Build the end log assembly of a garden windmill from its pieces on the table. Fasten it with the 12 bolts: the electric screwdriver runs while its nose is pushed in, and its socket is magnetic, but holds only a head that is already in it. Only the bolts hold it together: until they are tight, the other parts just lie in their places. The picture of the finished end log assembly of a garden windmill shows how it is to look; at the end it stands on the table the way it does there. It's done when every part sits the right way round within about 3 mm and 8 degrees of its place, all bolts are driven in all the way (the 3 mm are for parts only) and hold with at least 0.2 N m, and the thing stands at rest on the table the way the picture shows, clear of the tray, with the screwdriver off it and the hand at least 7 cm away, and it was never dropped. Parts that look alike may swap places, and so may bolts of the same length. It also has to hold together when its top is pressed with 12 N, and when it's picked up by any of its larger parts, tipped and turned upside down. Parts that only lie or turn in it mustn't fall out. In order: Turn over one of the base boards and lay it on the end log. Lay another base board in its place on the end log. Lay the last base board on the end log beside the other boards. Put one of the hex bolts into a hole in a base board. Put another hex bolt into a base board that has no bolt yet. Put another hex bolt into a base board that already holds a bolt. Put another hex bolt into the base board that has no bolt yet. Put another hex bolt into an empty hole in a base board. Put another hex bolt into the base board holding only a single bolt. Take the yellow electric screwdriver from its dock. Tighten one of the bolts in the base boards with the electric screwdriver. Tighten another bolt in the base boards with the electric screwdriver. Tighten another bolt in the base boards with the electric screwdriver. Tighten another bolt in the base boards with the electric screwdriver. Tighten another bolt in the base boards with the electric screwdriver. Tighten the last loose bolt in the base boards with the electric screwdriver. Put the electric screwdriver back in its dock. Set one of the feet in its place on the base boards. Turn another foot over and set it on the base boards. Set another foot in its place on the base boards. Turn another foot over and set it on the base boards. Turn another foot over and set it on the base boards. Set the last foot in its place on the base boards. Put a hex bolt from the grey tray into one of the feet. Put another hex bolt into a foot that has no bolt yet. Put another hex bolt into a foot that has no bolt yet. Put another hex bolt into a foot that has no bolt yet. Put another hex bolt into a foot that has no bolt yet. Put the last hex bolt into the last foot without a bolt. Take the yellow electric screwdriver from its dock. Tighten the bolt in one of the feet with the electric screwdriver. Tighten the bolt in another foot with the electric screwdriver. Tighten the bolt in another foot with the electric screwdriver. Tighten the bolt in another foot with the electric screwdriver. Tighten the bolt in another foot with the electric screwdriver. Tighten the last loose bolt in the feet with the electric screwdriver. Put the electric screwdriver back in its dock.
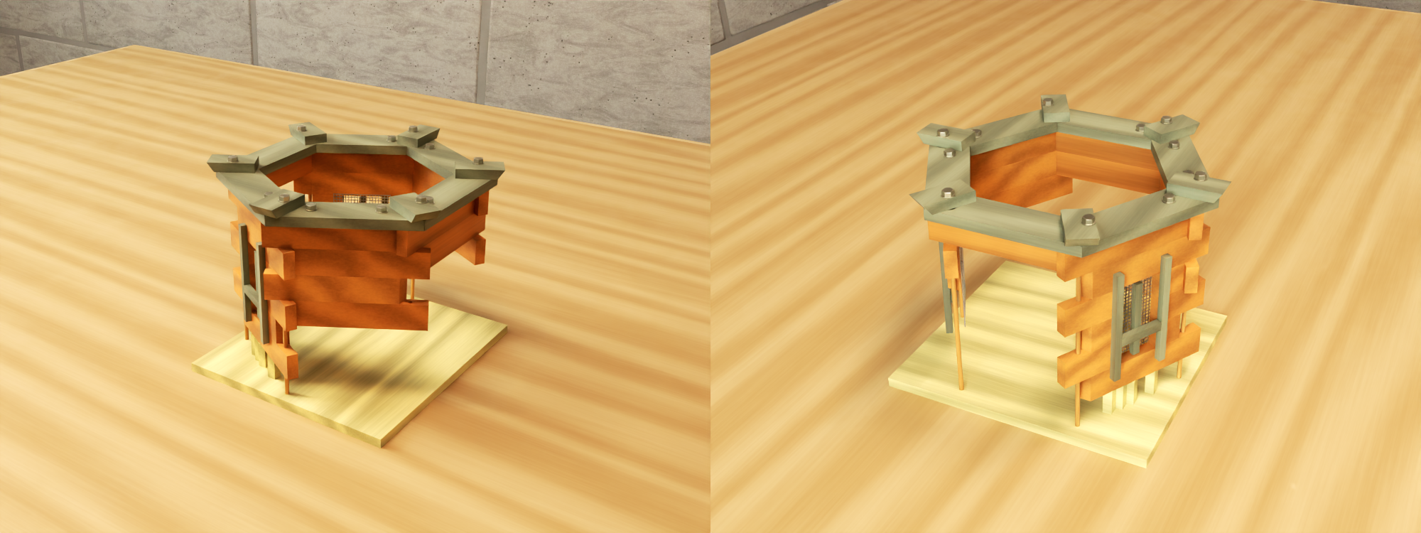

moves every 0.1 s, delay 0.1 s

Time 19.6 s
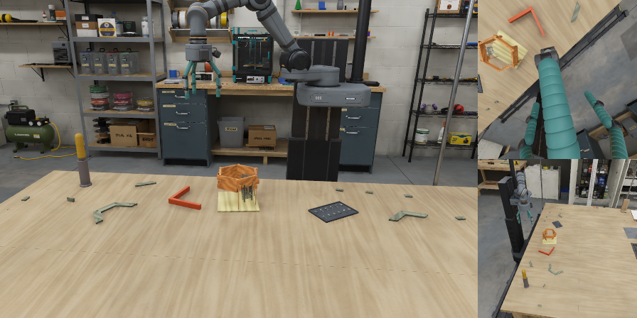C520 R461563603500600500400500510128e516472617

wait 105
B500496500
B500489500
B500481500
B500473500
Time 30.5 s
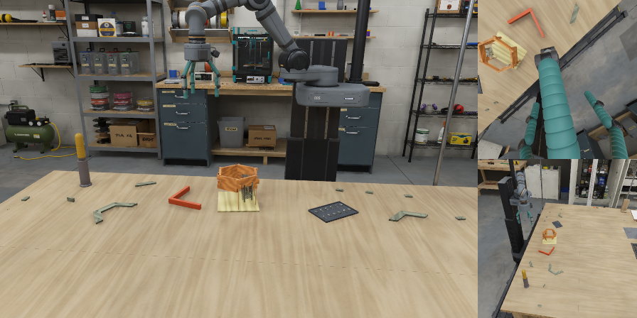C520 R459563603499600500400499510128e514472618

B500465500
B501458500
B501452500
B500446500
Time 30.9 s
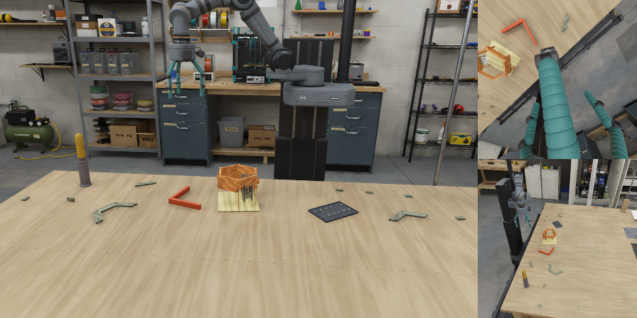C520 R442563604499600500400500510128e500472619

B500441501
B500437501
B500434500
B501431500
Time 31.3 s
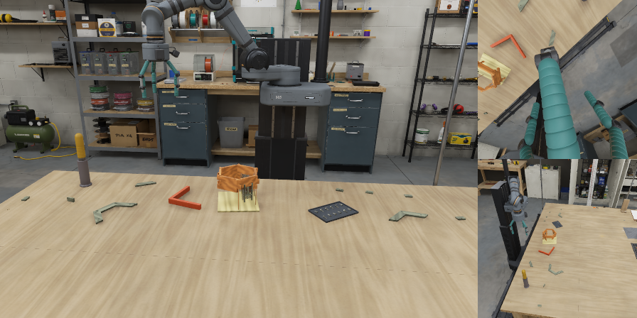C520 R416563607500600500400500510128e474472621

B501430500
B500430500
B500430500
B500432500
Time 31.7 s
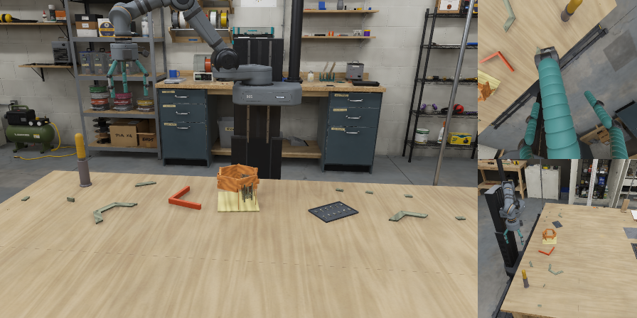C520 R385563610500600500400500510128e444472624

B500435501
B501438501
B501442500
B500447500
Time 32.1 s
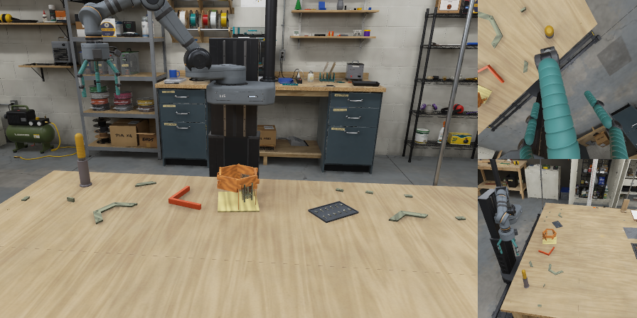C520 R357563612500600500400500509128e415472627

B500453500
B500460500
B500468500
B500475500
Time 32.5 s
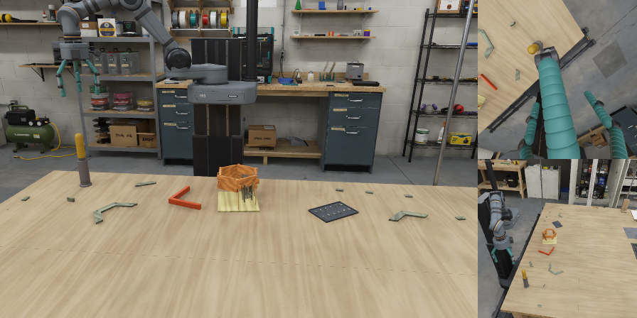C520 R338563614500600500400500509128e394472629

B500483500
B500491500
hold
hold
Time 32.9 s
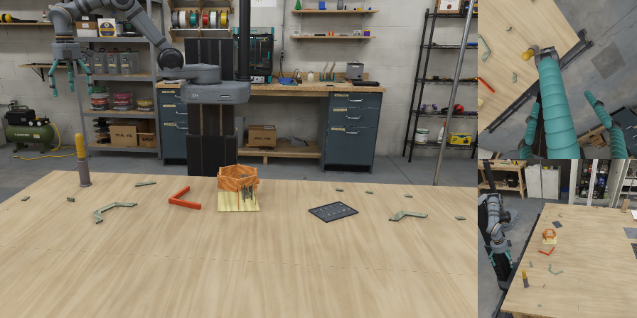C520 R331563615500600500400500509128e386472629

hold
hold
hold
hold
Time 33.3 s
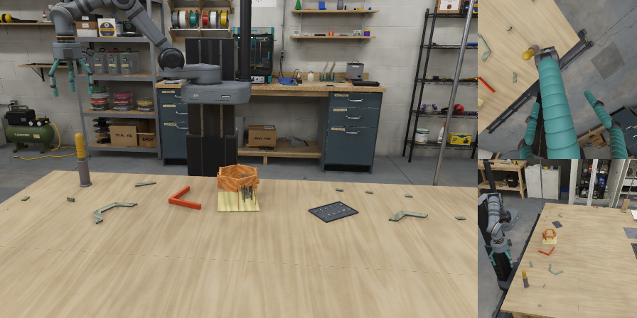C520 R332563614500600500400500509128e387472629

hold
hold
hold
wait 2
R501496498500501500460
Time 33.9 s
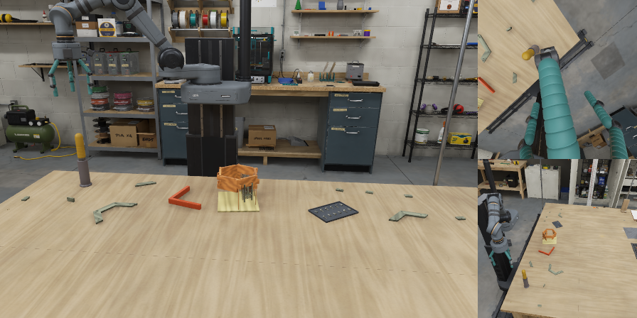C520 R332563614500600500400500509128e386472629

R503489494500503500460
R506490485500511500460
R511501472500525500460
R516512461500536500460
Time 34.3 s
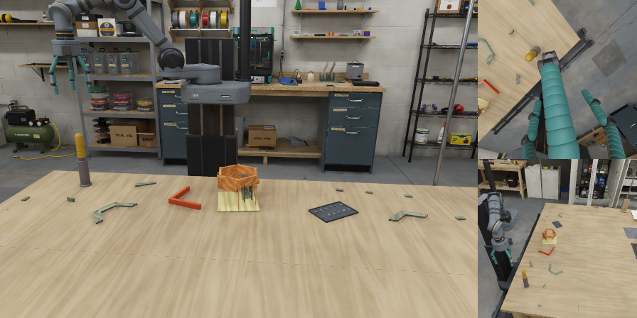C520 R333560611500600500402500517112e388472628

R520518456500541500460
R522519457500543500460
R524518459500544500464
R526518460500544500500
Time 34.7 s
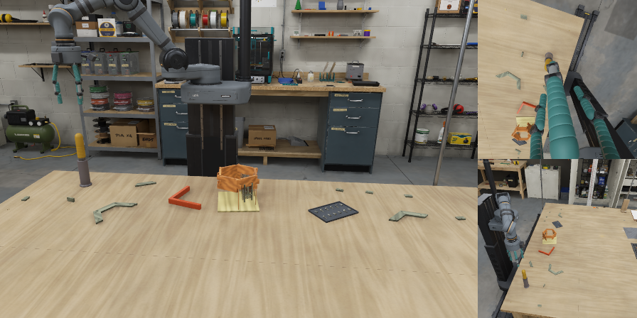C520 R341567593500600500428500569075e392474616

R527519459500543500500
R529519459500543501500
R531519461500544501500
R532518462500544500500
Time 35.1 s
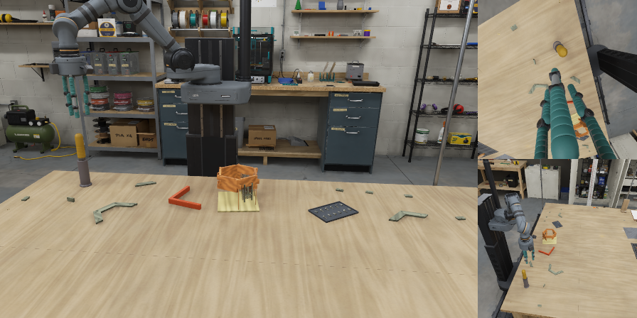C520 R352575576500600500486500599048e399477603

R533517462500544500500
R533518463500543501500
R534519466500542501500
R533518470499540500500
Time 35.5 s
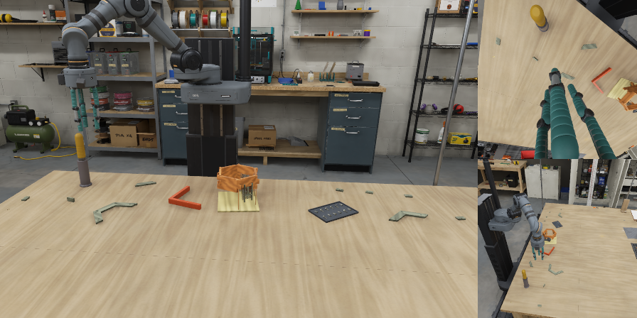C520 R366583559500600500550500587048e407481591

R528514476499534500500
R522511482500527501500
R516508488500519501500
R511505492500512500500
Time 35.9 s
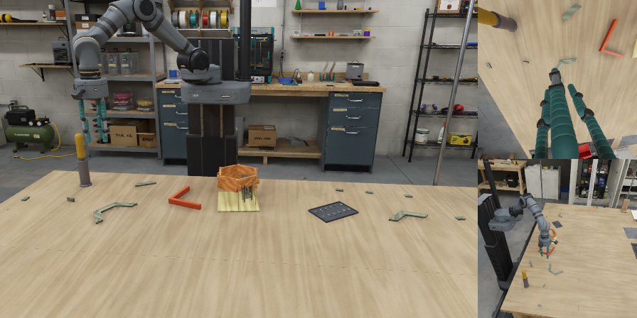C520 R379590548500600500586500551048e415484582

hold
hold
hold
R500500500
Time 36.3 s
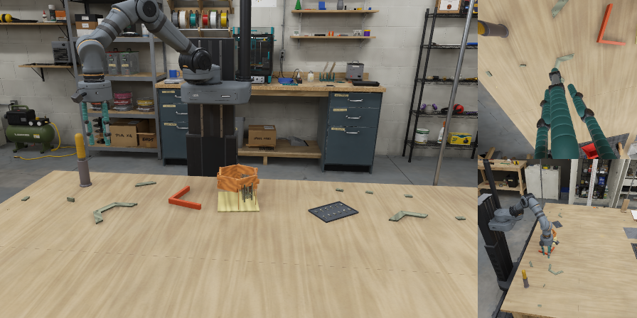C520 R382591546500600500591500541048e416485581

hold
R500504500
R500510500e500509501
R500516500e501516501
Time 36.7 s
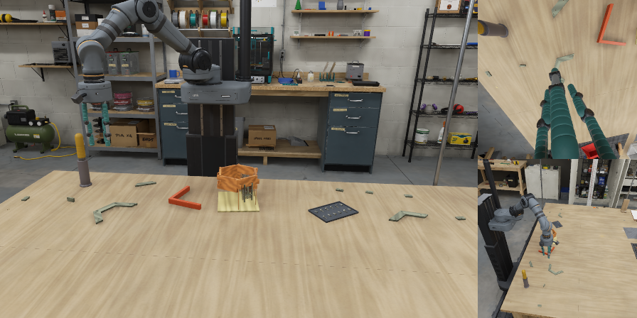C520 R382592546500600500591500541048e416485581

R500520500e501521501
R500523499e501524501
R500528500e501528501
R500531500e500531501
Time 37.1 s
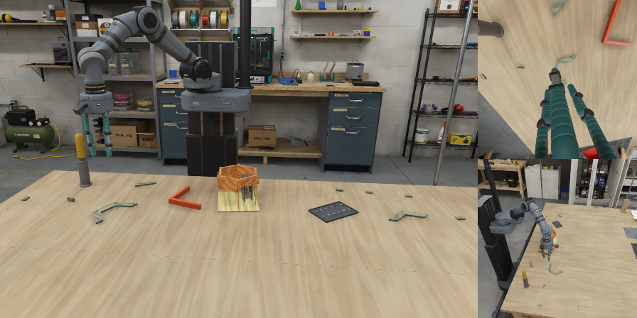C520 R382602546500600500591500542048e416494581

R500533500e500534502
R500535500e500536504
R500535500e499537505
R500535500e498537506
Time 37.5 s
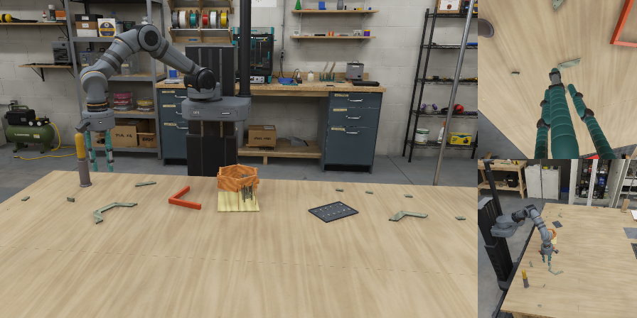C520 R382617546500600500591500542048e417508580

R500534500e498537507
R500532499e497534508
R501528499e497531509
R501524500e496527510
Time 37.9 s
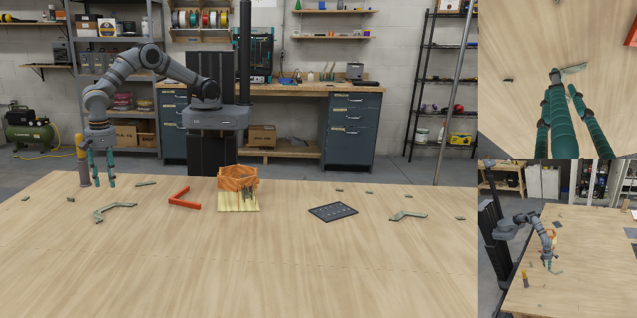C520 R381631546501600499591500542048e417523579

R501520500e495523510
R500515499e495518510
R500510500e495513509
R500504500e495507509
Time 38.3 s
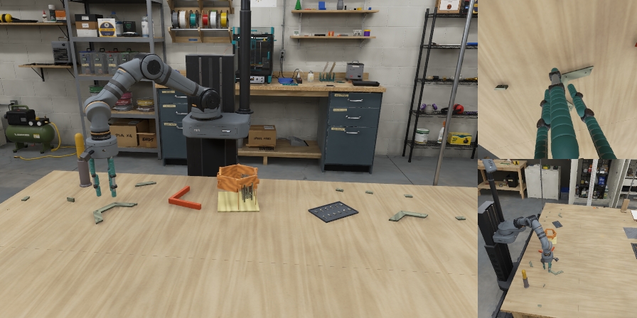C520 R382639546500600499591500542048e418532579

Re496503508
hold
hold
hold
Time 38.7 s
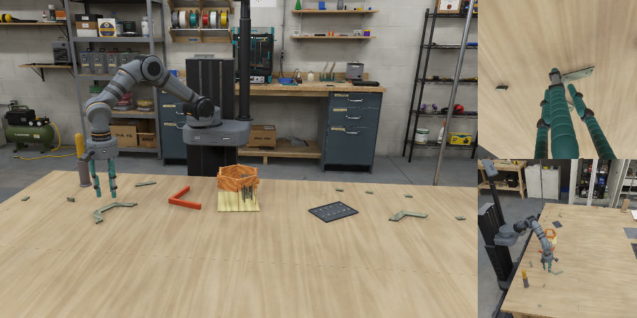C520 R381640546500600500591501541048e417534580

hold
hold
hold
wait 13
R500501497500497500492
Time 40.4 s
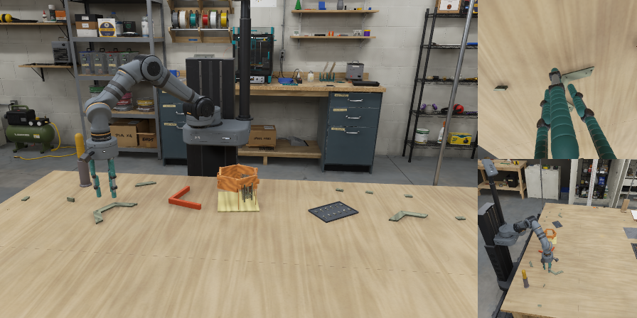C520 R382640546500600500591500542048e417534580

R501502492500489500500
R501503485500480500500
R501504480500472500500
R502504476500466500500
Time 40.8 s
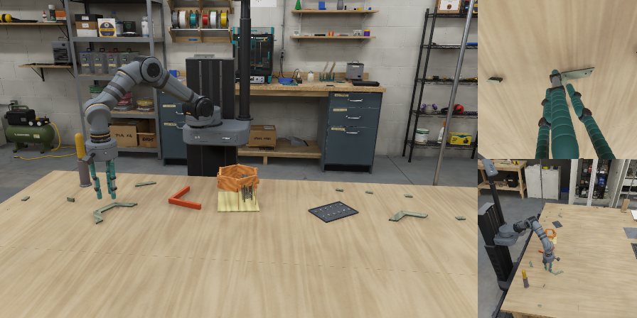C520 R382641542500600500583500556040e416535578

R503505473499462500500
R503505471499460500500
R502505470499460500500
R502506470499460500500
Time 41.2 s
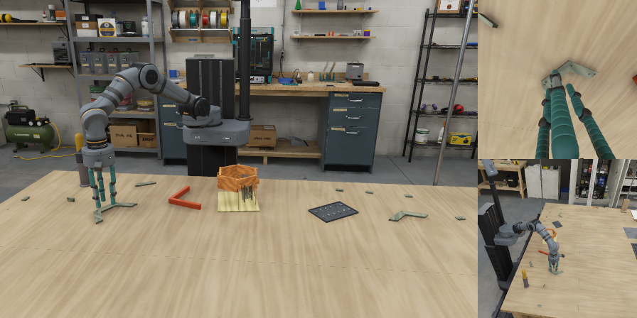C520 R383643531500600500541500591040e415541572

R502506472499460500500
R502505474499462500500
R502504476499467500500
R502506481499474500500
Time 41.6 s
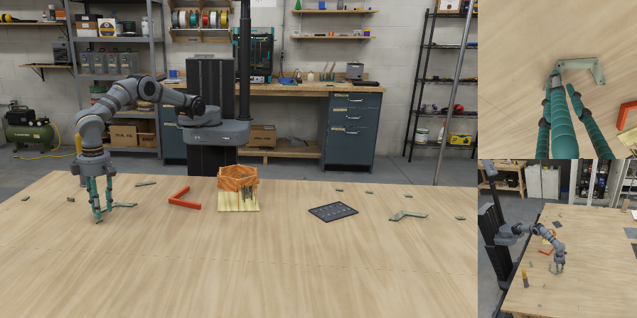C520 R384645519500600500482500598040e413551566

R501510487500484500500
R501510493500492500500
R500506497
hold
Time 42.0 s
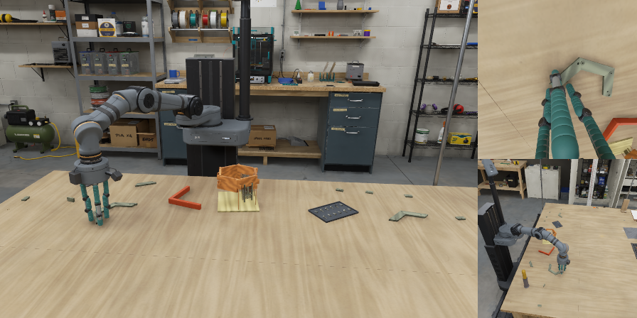C520 R384648513500600501456499590040e412559562

hold
hold
hold
R500501500
R500502500
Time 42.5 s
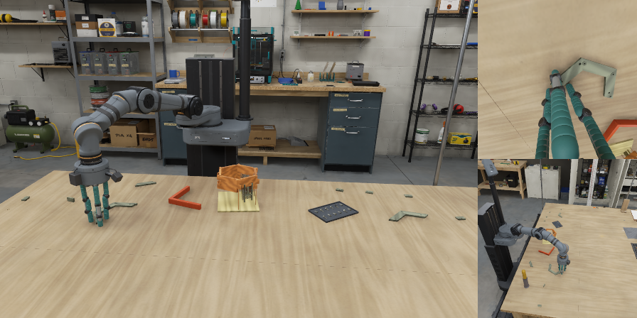C520 R384649512500600500456500590040e412559562

R500503500
R500503500
R500500500
hold
hold
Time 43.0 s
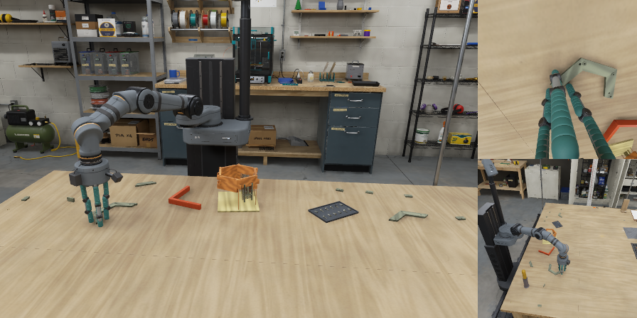C520 R384649513500600500456500590040e412560562

hold
hold
hold
R500500500500500500484
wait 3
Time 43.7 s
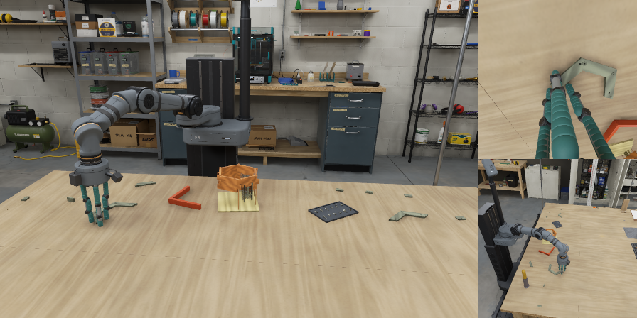C520 R384649513500600500456500590034e412560562

hold
hold
hold
R500500500499500499506
hold
